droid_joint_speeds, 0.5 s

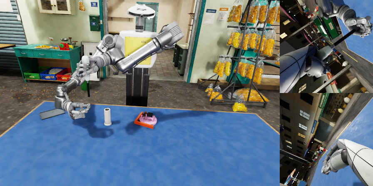R joints 24 38 -9 82 124 -45 21, 700 -228 192, -2 99 13, 99 3 -10, 0, tips 19 45 122, 20 56 123, 7 49 68, -11 47 60. L joints 106 21 -109 85 -9 -37 41, 738 -232 393, 99 -9 -11, 11 99 12, 0, tips 19 -52 133, 17 -65 134, 7 -41 78, -10 -37 74. Torso joints 725. Base. Camera 1391 39 628, -90 -1 -43, -3 100 5

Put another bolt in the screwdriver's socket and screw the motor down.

[-0.07, -0.13, 0.16, -0.13, 0.18, -0.28, -0.22, 1.00, 0.000, 0.000, 0.000, 0.000, 0.000, 0.000, 0.000, 0.000, 0.000, 0.000, 0.000, 0.000, 0.00, 0.00, 0.00, 0.00, 0.00, 0.00, 0.00, 1.00, 0.000, 0.000, 0.000, 0.000, 0.000, 0.000, 0.000, 0.000, 0.000, 0.000, 0.000, 0.000, 0.000, 0.000, 0.000, 0.000]
